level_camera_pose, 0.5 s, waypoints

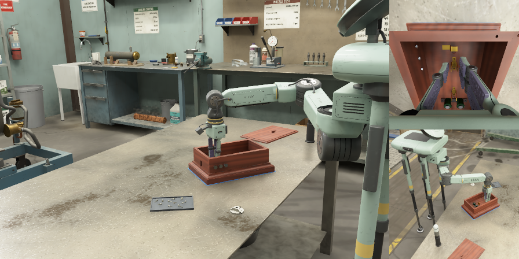R 71 530 1458, 0 100 1, -38 -1 93, 23. Base. Camera 1359, -1 27 96, 100 3 0
R518632615500600501462499593023 B500500500

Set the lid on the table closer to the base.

R518626614500600501462499593023
